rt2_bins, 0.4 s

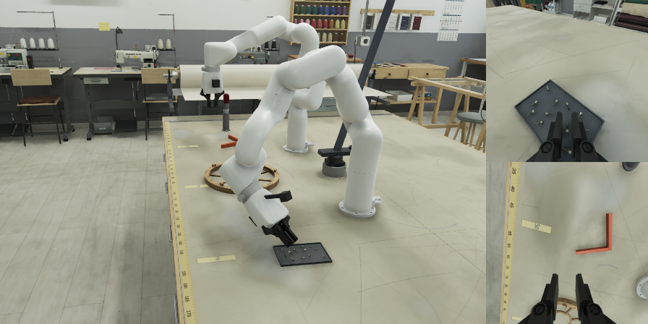R 469 -431 231, 0 0 -100, -97 -25 0, 24. L 391 543 53, -51 64 -57, 78 63 0, 12. Camera 728 1462 645, -20 -91 -35, -98 21 2

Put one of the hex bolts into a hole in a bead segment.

0 128 128 128 128 128 128 186 127 129 126 128 128 128 221
